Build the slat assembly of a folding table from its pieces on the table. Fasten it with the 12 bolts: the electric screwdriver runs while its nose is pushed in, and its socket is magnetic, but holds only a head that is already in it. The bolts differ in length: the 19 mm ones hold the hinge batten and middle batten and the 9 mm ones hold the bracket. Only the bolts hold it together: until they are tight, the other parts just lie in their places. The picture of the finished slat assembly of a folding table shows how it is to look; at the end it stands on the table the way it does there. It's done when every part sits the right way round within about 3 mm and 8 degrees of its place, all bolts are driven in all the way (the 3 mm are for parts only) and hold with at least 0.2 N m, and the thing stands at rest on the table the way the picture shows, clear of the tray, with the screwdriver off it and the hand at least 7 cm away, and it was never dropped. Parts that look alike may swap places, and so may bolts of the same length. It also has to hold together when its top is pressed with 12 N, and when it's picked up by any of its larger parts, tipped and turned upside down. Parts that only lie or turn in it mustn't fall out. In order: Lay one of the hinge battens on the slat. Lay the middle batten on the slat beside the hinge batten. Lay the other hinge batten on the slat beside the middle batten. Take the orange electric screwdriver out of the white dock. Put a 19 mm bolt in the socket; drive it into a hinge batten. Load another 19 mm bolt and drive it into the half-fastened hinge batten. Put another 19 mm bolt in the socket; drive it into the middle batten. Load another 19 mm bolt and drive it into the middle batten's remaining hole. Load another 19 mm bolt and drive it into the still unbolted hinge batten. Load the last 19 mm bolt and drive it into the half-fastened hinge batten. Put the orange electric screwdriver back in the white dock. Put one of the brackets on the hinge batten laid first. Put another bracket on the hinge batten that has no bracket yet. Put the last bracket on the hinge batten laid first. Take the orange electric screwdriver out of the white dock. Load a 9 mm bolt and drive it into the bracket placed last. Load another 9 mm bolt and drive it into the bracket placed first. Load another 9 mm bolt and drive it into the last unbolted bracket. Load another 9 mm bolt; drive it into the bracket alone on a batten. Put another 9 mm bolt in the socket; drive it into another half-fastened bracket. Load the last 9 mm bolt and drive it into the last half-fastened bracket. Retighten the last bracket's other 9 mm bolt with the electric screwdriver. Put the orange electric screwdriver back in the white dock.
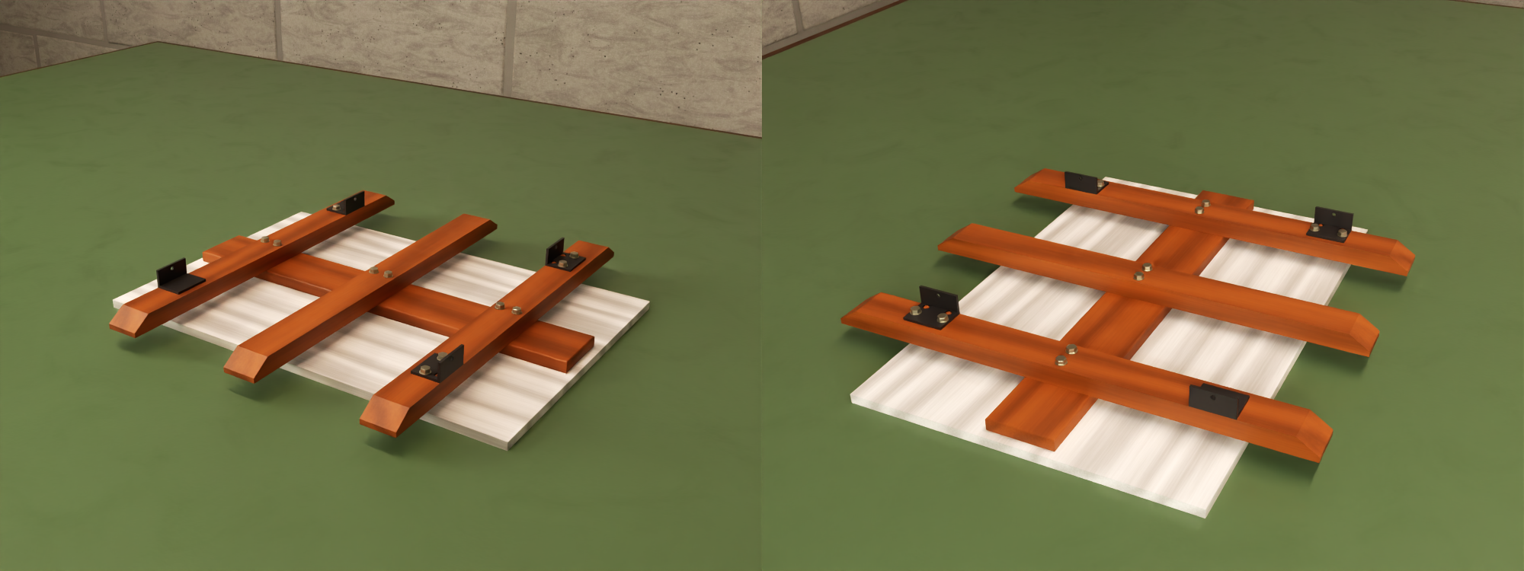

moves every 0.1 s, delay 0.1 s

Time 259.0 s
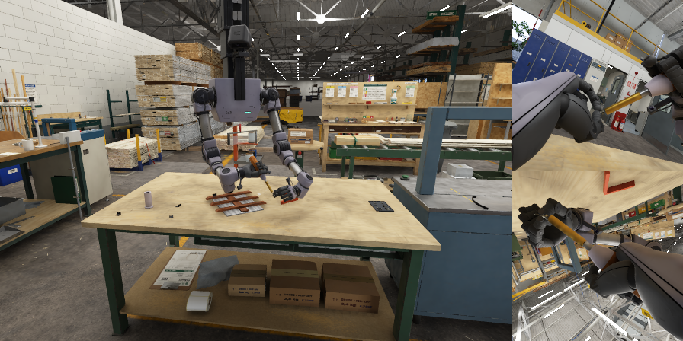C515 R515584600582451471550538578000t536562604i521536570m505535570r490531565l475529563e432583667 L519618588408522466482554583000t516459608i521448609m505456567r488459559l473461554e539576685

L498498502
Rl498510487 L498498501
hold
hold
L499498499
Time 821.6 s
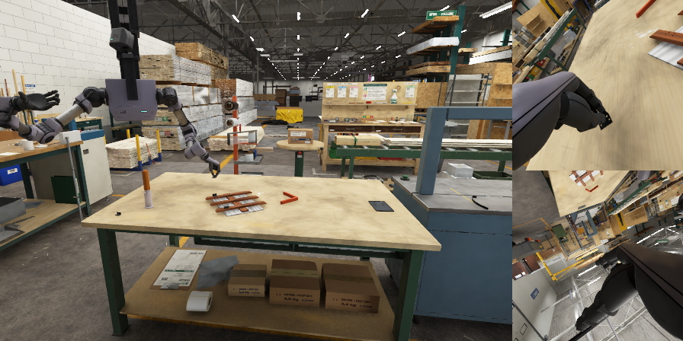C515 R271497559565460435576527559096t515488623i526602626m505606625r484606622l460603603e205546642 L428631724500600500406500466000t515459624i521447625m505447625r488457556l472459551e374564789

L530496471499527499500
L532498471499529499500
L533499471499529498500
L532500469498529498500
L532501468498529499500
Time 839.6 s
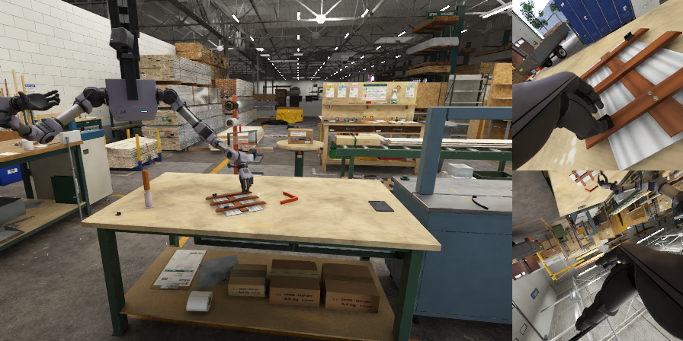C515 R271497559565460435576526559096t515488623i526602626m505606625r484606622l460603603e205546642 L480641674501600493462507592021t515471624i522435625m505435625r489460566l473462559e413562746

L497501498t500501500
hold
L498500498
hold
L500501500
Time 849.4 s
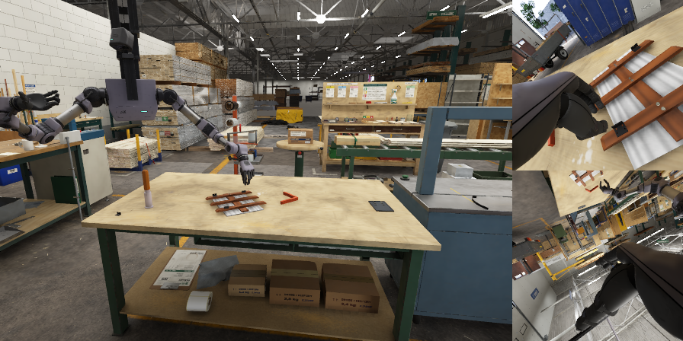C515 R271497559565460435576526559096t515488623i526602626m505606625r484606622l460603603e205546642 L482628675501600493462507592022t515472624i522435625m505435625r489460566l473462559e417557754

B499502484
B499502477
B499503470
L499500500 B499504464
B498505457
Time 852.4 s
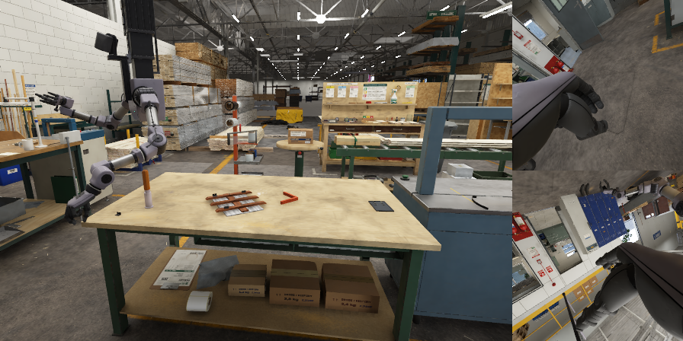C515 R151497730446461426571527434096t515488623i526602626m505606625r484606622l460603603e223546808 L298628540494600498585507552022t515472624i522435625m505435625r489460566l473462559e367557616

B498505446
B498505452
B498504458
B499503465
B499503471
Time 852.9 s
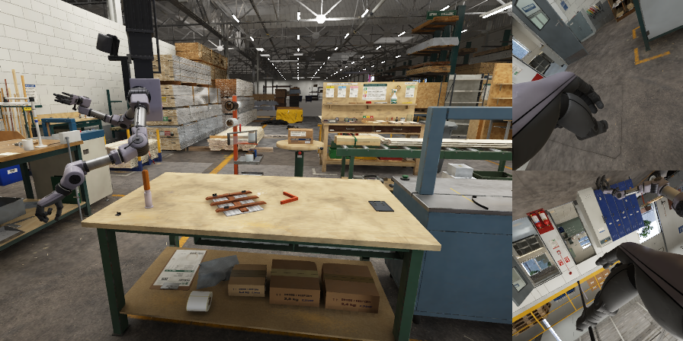C515 R157497759433460437557527423096t515488623i526602626m505606625r484606622l460603603e242546822 L267628545494600499593507536022t515472624i522435625m505435625r489460566l473462559e348557607

B499502478
B499502485
B500501492
hold
hold
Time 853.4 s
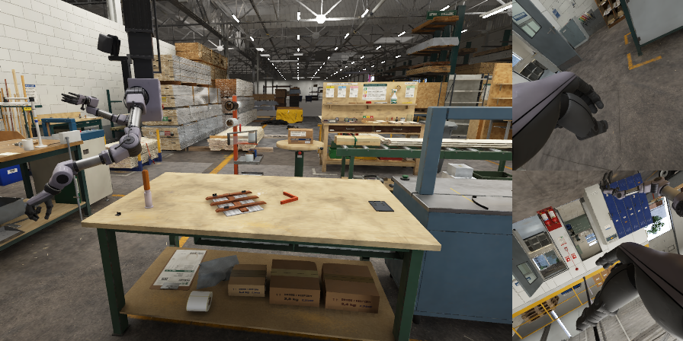C515 R160497770429460442552527418096t515488623i526602626m505606625r484606622l460603603e250546827 L254628548493600499596507529022t515472624i522435625m505435625r489460566l473462559e340557605

hold
hold
hold
hold
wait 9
L506503506499506497500
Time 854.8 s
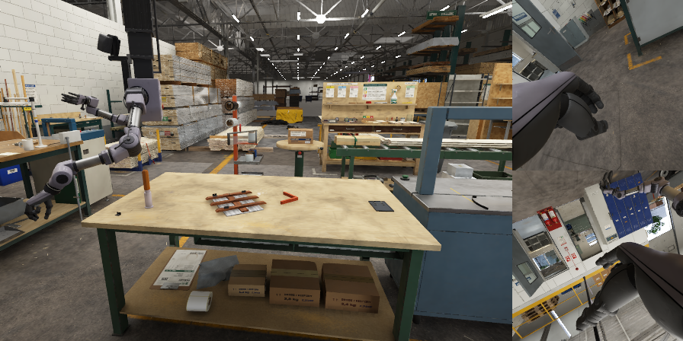C515 R160497770429460442552526418096t515488623i526602626m505606625r484606622l460603603e250546827 L254628548493600499596507529022t515472624i522435625m505435625r489460566l473462559e340557605

L513507514497513493500
L519510522496521490500
L522511527495526489500
L524509528495529489500
L525506529496530489500m500501500
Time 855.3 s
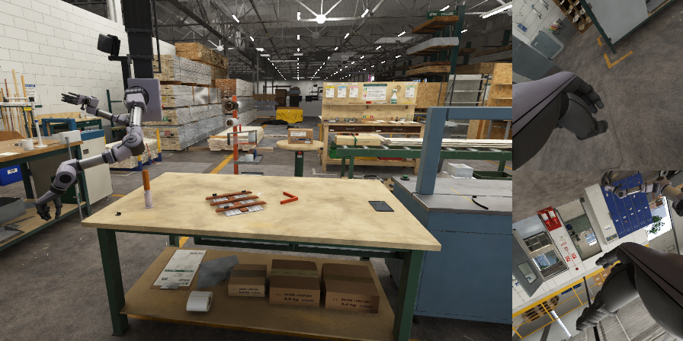C515 R160497770429460442552526419096t515488623i526602626m505606625r484606622l460603603e250546827 L262632557506600493600494498022t515472624i522435625m505435625r489460566l473462559e344556605

L526504530498531489500t501498500m500502499
L526502529499530490500t501493499i500503500m500504499r500500498l500500499
L528501530499531491500t501487497i500506499m500506498r500500497l500500497
L527501530500531493500t501485495i499508498m500507497r500500497
L527501530502532494500t500504501i500499500m500498501r500500502l500500502
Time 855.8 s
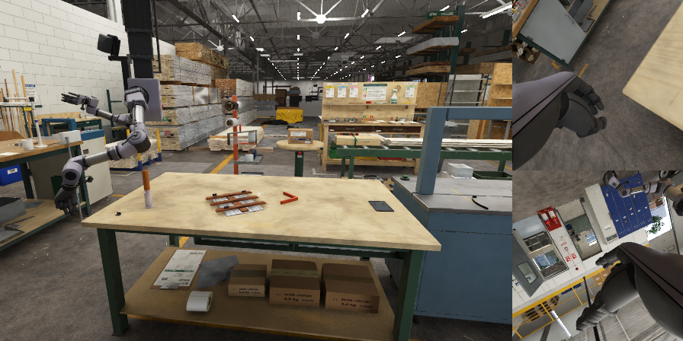C515 R160497770429460442552527419096t515488623i526602626m505606625r484606622l460603603e250546827 L276634572516597481582477448008t515463622i522439625m505440624r489460564l473462557e352552604

L527500529503532495500i500497501m500496502
L527499528504532495500
L527498527504531496500t499503502m500499501
L527499527506531497500t500501500
L528500526507531498500t500499500m500501500
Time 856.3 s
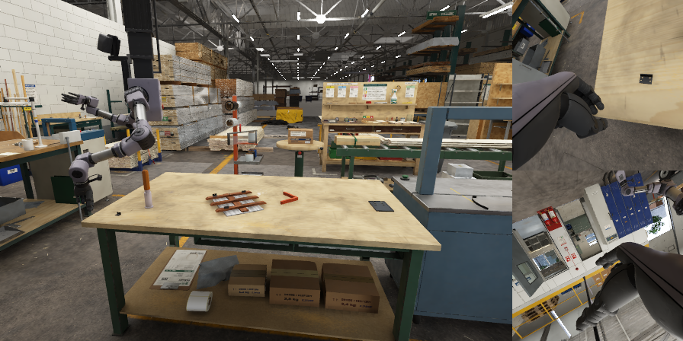C515 R160497770429460442552526419096t515488623i526602626m505606625r484606622l460603603e250546827 L289633587511597478540475412017t515469625i522437625m505437625r489460566l473462560e358547603

L527500526508532499500i500501500
L525500525509531499500m500502500
L525500525510531500500t500498500
L527500525511530500500t500493498i500502499m500504498r500500498l500500499
L525501523511526500500t501488496i500505498m500506497r500500497l500500497
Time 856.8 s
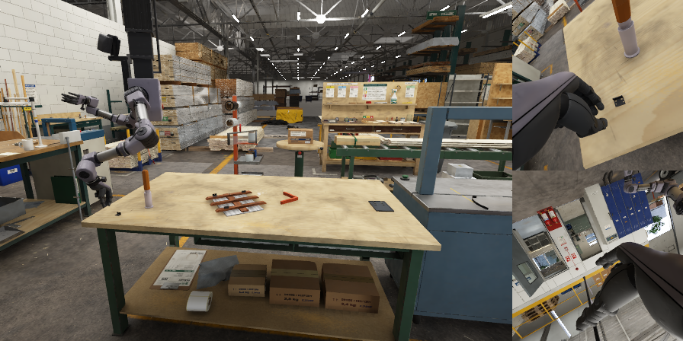C515 R160497770429460442552526419096t515488623i526602626m505606625r484606622l460603603e250546827 L302633600502599489487489402013t515467624i522438625m505439625r489460566l473462560e362546604

L520501520510522500500t501486495i499507498m500507497r500500497
L512500513507514500500t501488496i499506498m500505498r500500497
L505500505m500503499r500500497l500500498
Lt499512504i500496502m500494503r500500503l500500503
L499500500500500500500
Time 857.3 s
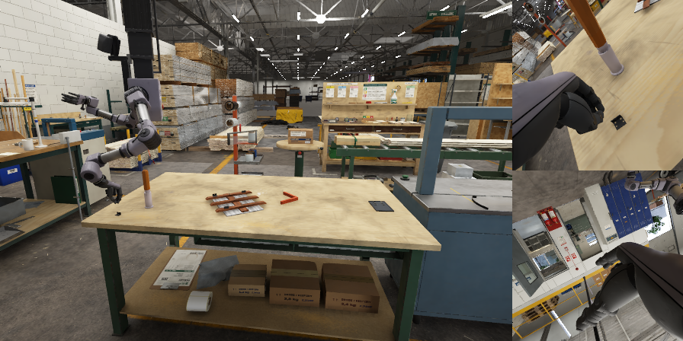C515 R160497770429460442552526418096t515488623i526602626m505606625r484606622l460603603e250546827 L309634608500600500461500408000t516455621i521443624m505445623r489460562l473462557e364548607

Ll500500503
L500500500
Lm500499500
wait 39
L500501500
L504511500500497500500
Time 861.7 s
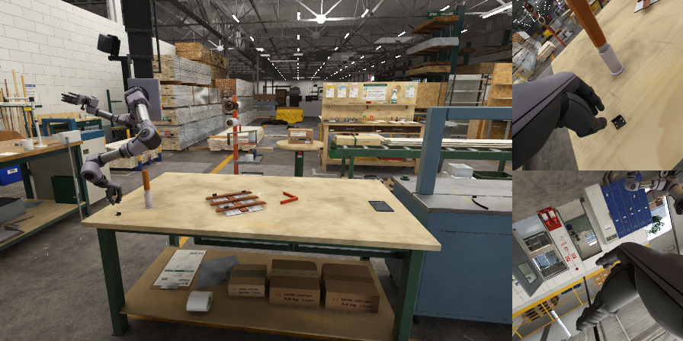C515 R160497770429460442552526418096t515488623i526602626m505606625r484606622l460603603e250546827 L309634608500600500461500408011t515466624i522440625m505440625r489460566l473462560e364548607

L509523499499494500500
L509528500499494500500
L505526500
L501521500500499500500
L500514501
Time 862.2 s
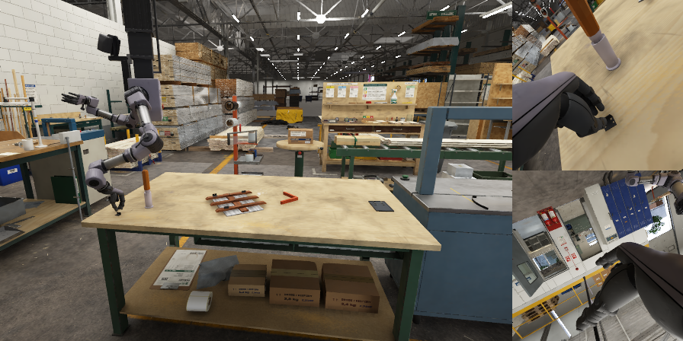C515 R160497770429460442552526418096t515488623i526602626m505606625r484606622l460603603e250546827 L312644608500600499468499405012t515466624i522440625m505440625r489460566l473462560e364555613

L500507501
hold
hold
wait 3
L501501499
hold
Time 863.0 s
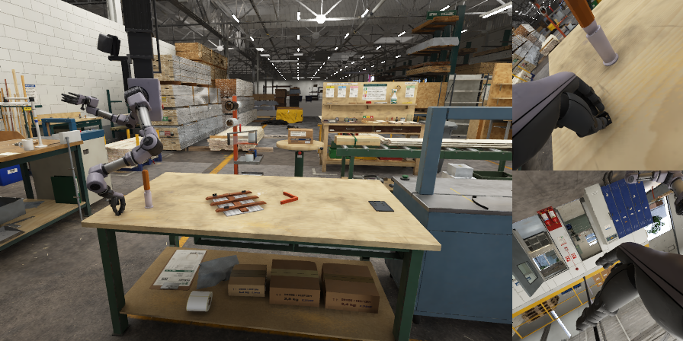C515 R160497770429460442552526418096t515488623i526602626m505606625r484606622l460603603e250546827 L312648608500600499468499405012t515466624i522440625m505440625r489460566l473462560e362559616

L500501499
L500501500
L500502500
hold
L500500501t500501501
hold
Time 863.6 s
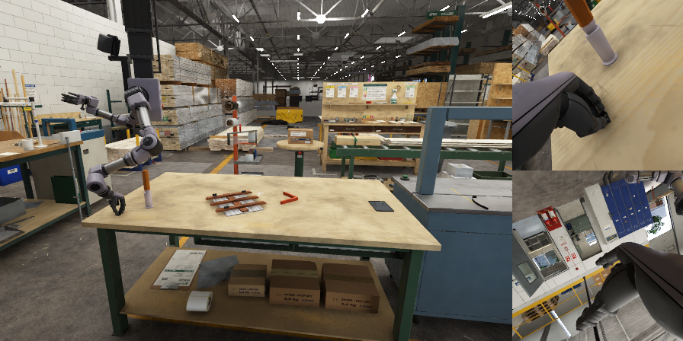C515 R160497770429460442552526418096t515488623i526602626m505606625r484606622l460603603e250546827 L312648607500600499468499405011t515466624i522440625m505440625r489460566l473462560e362559616

hold
Lt500501500
hold
hold
L500500500
L500499500
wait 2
Lt500497500i500503500m500503500
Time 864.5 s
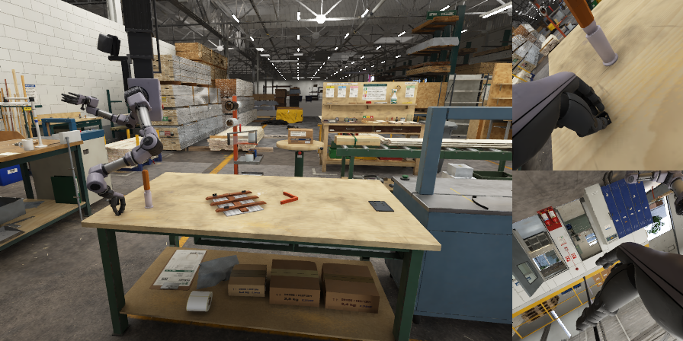C515 R160497770429460442552526418096t515488623i526602626m505606625r484606622l460603603e250546827 L312648608500600499468499405012t515467624i522440625m505440625r489460566l473462560e363559616

Lt500495500i500505500m500505500
Lt500495500m500505500
Lt500495500i500505500m500505500
Lt500495500i500505500m500505500
Lt500495500i500505500m500505500
Lt500498499i500501499m500501499
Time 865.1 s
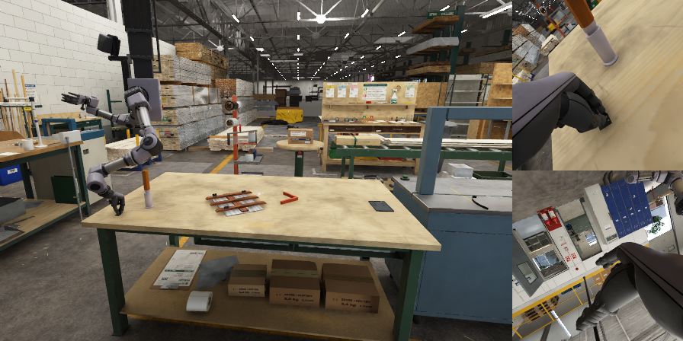C515 R160497770429460442552526418096t515488623i526602626m505606625r484606622l460603603e250546827 L312648608500600499468499405000t515461625i521446626m505446626r489460566l473462560e363559616

L500500500t501493497i500503498m500502498r500500499l500500498
Lt501488495i500505497m500504497r500500497
Ll500500497
Li499506498m500505497r500500497
Lr500500497l500500498
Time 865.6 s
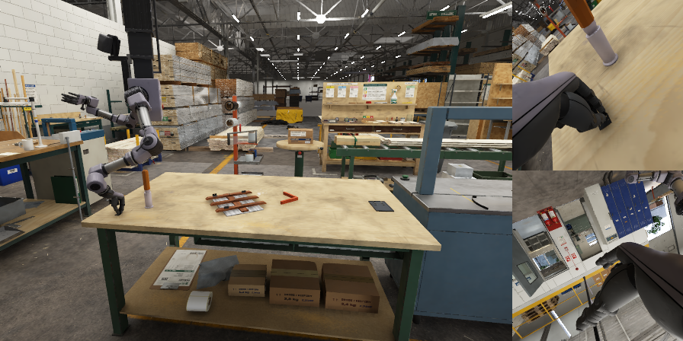C515 R160497770429460442552526418096t515488623i526602626m505606625r484606622l460603603e250546827 L312648608500600499468499405000t515459624i521446625m505447625r489460563l473462558e363559616

Ll500500498
Lm500505498r500500497l500500498
Ll500500498
Li499507497r500499497l500499498
Ll500499498
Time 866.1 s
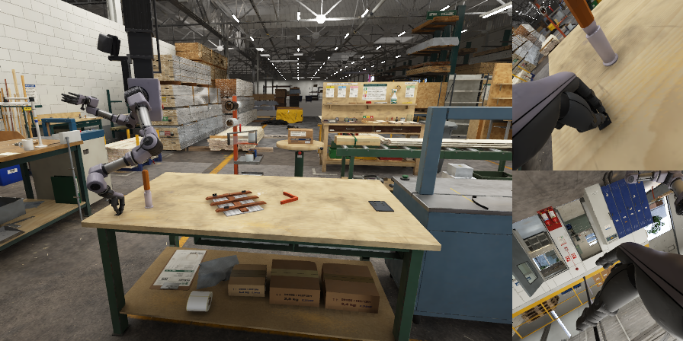C515 R160497770429460442552526418096t515488623i526602626m505606625r484606622l460603603e250546827 L312648608500600499468499405000t515459624i521447625m505447625r489460559l473462554e363559616

Lr500499498l500499498
Lr500499498l500499498
hold
Lt502489496r500499499l500499499
hold
hold
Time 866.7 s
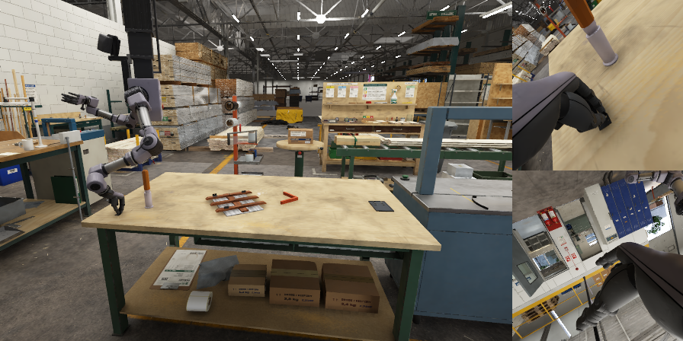C515 R160497770429460442552526418096t515488623i526602626m505606625r484606622l460603603e250546827 L312648608500600499468499405000t515459624i521447625m505447625r488458556l472460551e363559616

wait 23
Lt501489496
hold
hold
hold
hold
L500499500
L500490500
L501478500
L503465498
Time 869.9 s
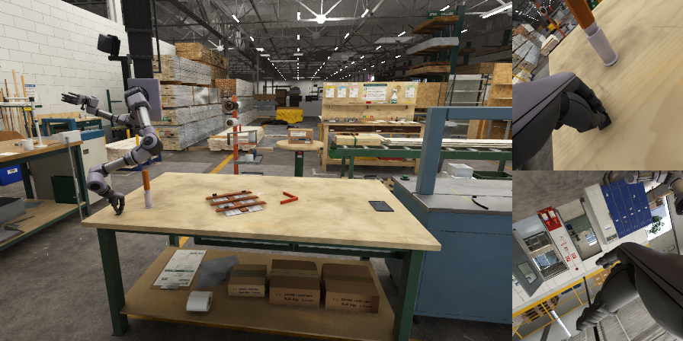C515 R160497770429460442552527419096t515488623i526602626m505606625r484606622l460603603e250546827 L312646608500600499468499405000t515459624i521447625m505447625r488457556l472460551e363557615

L505458496
L512465484501503500500
L520480469502507499500
L526493459503508498500
L528498457503509498500
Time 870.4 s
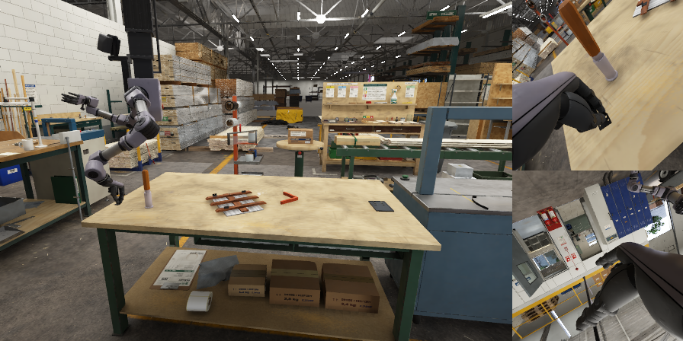C515 R160497770429460442552526419096t515488623i526602626m505606625r484606622l460603603e250546827 L317631601500600499463500407000t515459624i521447625m505447625r488457556l472460551e365533597

L528500455503509498500
L525502456502509498500
L520502464502508498500
L516502473501507499500
L510501484500505499500
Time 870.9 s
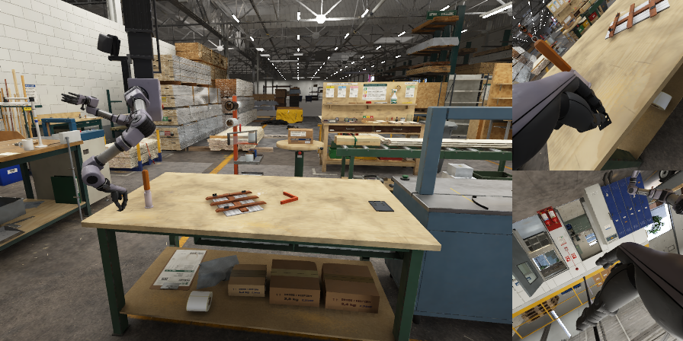C515 R160497770429460442552526419096t515488623i526602626m505606625r484606622l460603603e250546827 L330630581504600504450505414000t515459624i521447625m505448625r488457556l472460551e362532595

hold
L501500500
hold
hold
hold
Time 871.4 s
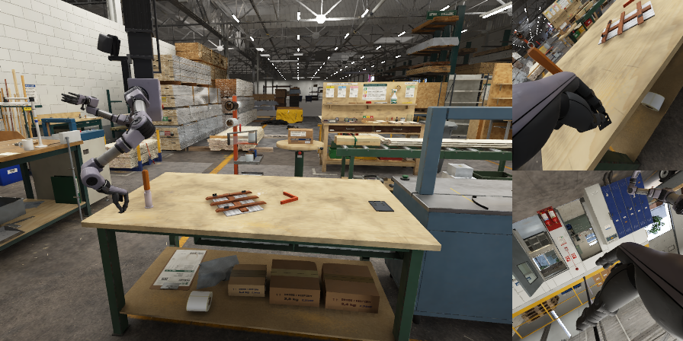C515 R160497770429460442552526418096t515488623i526602626m505606625r484606622l460603603e250546827 L333631577504600504446506416000t515459624i521447625m505448625r488457556l472460551e361533596

B499502505
B496504514
B493508526
B490511537
B488515547
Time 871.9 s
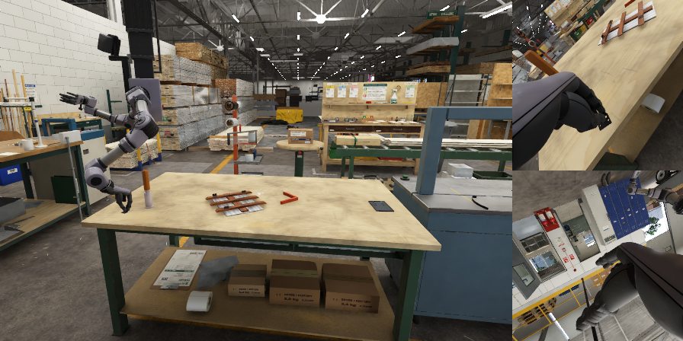C515 R160497763431460440554527420096t515488623i526602626m505606625r484606622l460603603e248546823 L340631576504600504449506414000t515459624i521447625m505448625r488457556l472460551e368533596

B485517556
B483519563
B481521571
B479523575
B478524580
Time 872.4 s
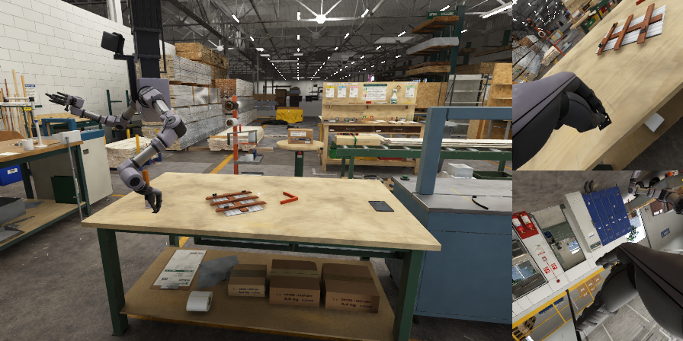C515 R166497723445460427569526433096t515488623i526602626m505606625r484606622l460603603e239546800 L380631576503600505468506405000t515459624i521447625m505448625r488457556l472460551e403533602

B477524582
B476525586
B476525586
B478524583
B478524582
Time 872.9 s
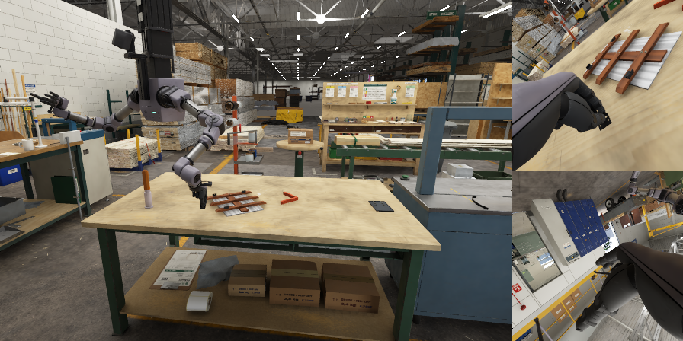C515 R188498670468460414586526456096t515488623i526602626m505606625r484606622l460603603e236546764 L436630591502600506497506400000t515459624i521447625m505448625r488457556l472460551e450533622

B479523577
B481521569
B483519564
B485517556
Lt502490496 B487514546
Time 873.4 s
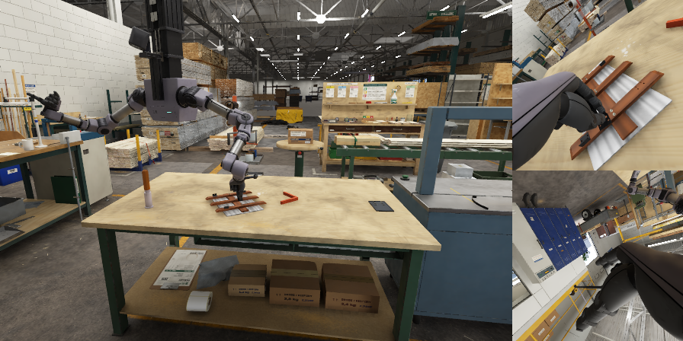C515 R221497629492460409594526480096t515488623i526602626m505606625r484606622l460603603e242546733 L480631618500600506523506403000t515459624i521447625m505448625r488457556l472460551e486533652

B490511536
B493508527
B497505516
Lm500504498
hold
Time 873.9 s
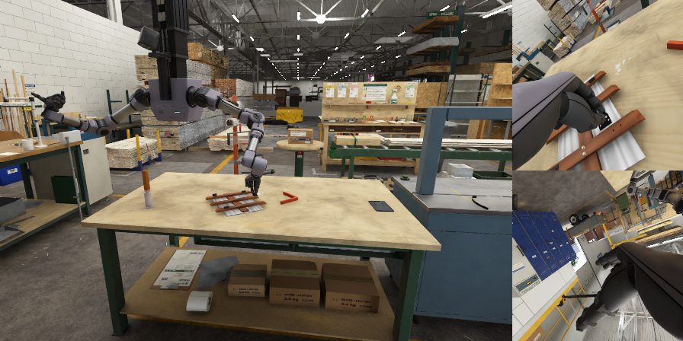C515 R239498613503460408596526492096t515488623i526602626m505606625r484606622l460603603e247546719 L497631634499600506535506406000t515459624i521447625m505448625r488457556l472460551e499533669

hold
hold
hold
hold
hold
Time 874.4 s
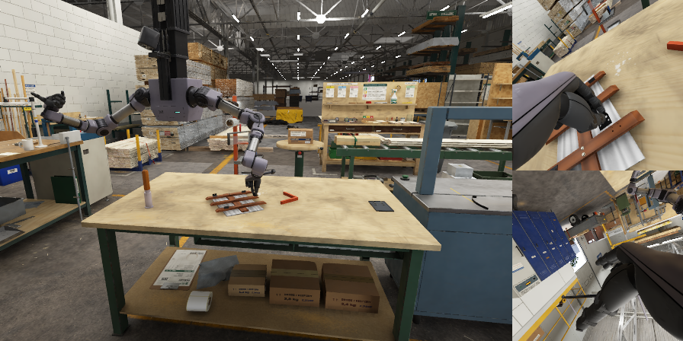C515 R239497613503460408596526492096t515488623i526602626m505606625r484606622l460603603e247546719 L497631634499600506535506406000t515459624i521447625m505448625r488457556l472460551e499533668

hold
hold
hold
hold
hold
hold
hold
Lt501490497
hold
hold
hold
hold
hold
hold
hold
hold
hold
hold
hold
Lt501489496
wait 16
Li500506498
hold
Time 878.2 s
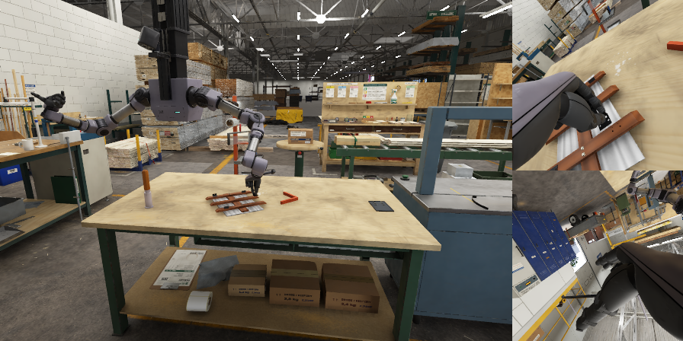C515 R239497613503460408596526492096t515488623i526602626m505606625r484606622l460603603e247546719 L497631634499600506535506406000t515459624i521447625m505448625r488457556l472460551e499533668

hold
hold
L501504499
L503514498500498500500
L503521497500497500500
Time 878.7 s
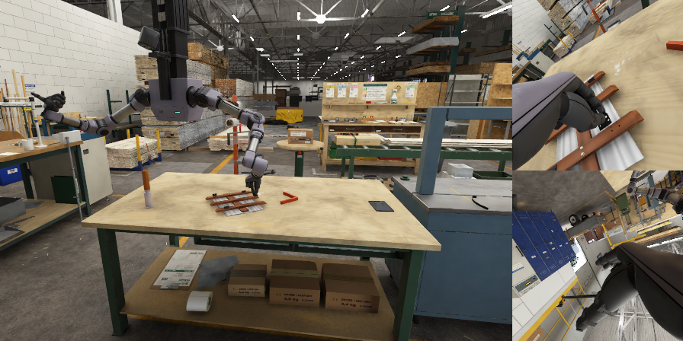C515 R239497613503460408596526492096t515488623i526602626m505606625r484606622l460603603e247546719 L498632634500600506535506407000t515459624i521447625m505448625r488457556l472460551e499534669

L502521499
L502516499500499500500
L502508500499499499500
hold
Lt502490496
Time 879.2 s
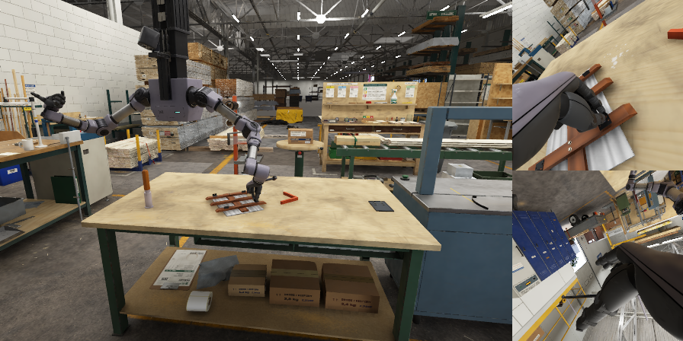C515 R239497613503460408596527492096t515488623i526602626m505606625r484606622l460603603e247546719 L499639634499600506538506408000t515459624i521447625m505448625r488457556l472460551e492546670

hold
hold
hold
L500500500
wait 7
Lt501490497
hold
hold
hold
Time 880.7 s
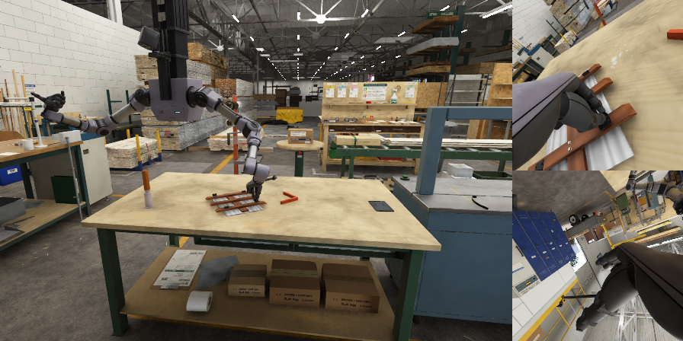C515 R239497613503460408596526492096t515488623i526602626m505606625r484606622l460603603e247546719 L499639634500600506538505408000t515459624i521447625m505448625r488457556l472460551e492546670

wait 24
L500502501501500501500
L500503502
hold
Lt501494498i500504499m500502499
Lt500499500i500501500m500501500
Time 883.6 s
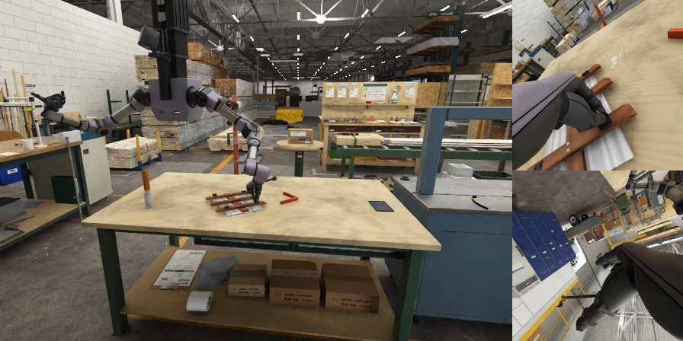C515 R239497613503460408596526492096t515488623i526602626m505606625r484606622l460603603e247546719 L499640634499600506538506408000t515459624i521447625m505448625r488457556l472460551e491547670

Lt500501500i500499500m500499500
hold
Lt500501500i500499500m500499500
Li500499500m500499500
Lt500504500i500496500m500496500
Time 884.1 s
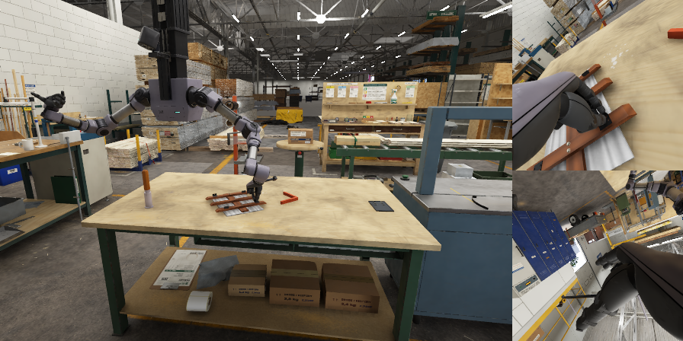C515 R239497613503460408596526492096t515488623i526602626m505606625r484606622l460603603e247546719 L499640634499600506538506408000t515461624i521446625m505446625r488457556l472460551e491547670

Lt500505500i501495500m500494500r500502504l500502504
Lr500503506l500501504
Li500497500r500502508l500501504
Ll500501505
Lr500500504
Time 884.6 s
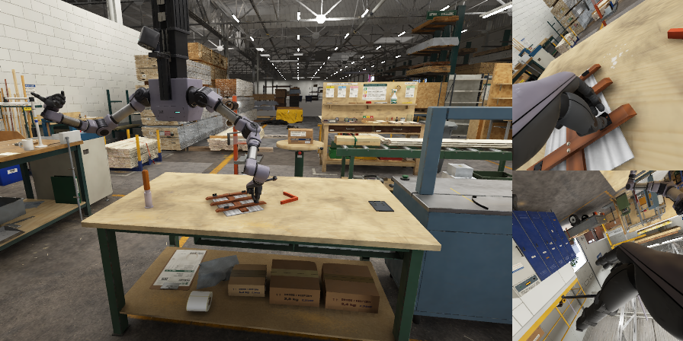C515 R239497613503460408596526492096t515488623i526602626m505606625r484606622l460603603e247546719 L499640634499600506538506408011t515466624i522440625m505440625r489460561l473461555e491547670

Ll500501503
hold
Lr500500501l500500501
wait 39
L500498500
L500494500
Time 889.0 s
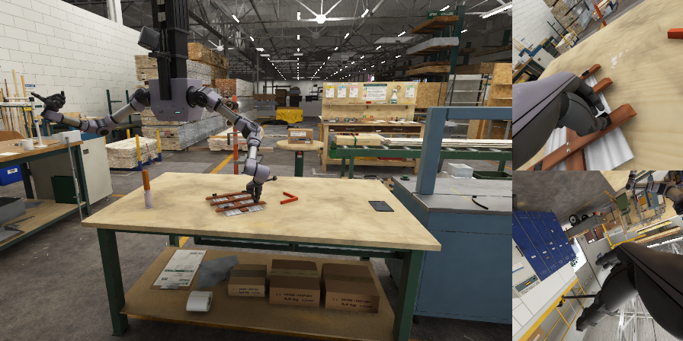C515 R239497613503460408596526492096t515488623i526602626m505606625r484606622l460603603e247546719 L499640634499600506538506408011t515466624i522440625m505440625r489460566l473462560e491547670

L499488499
L497480498
L496475497
L496474497
L496478498
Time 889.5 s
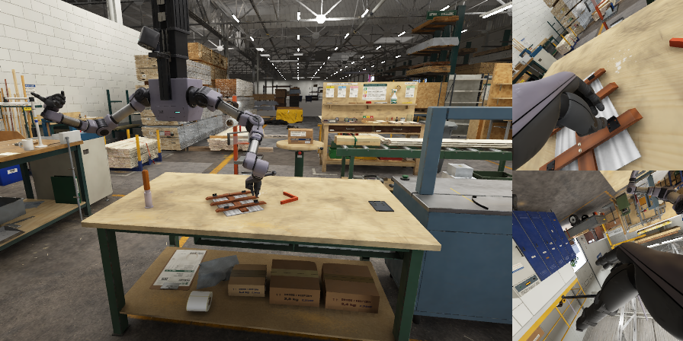C515 R239497613503460408596526492096t515488623i526602626m505606625r484606622l460603603e247546719 L497631633499600506538506408011t515466624i522440625m505440625r489460566l473462560e497538669

L497488500
hold
hold
hold
hold
L500500500
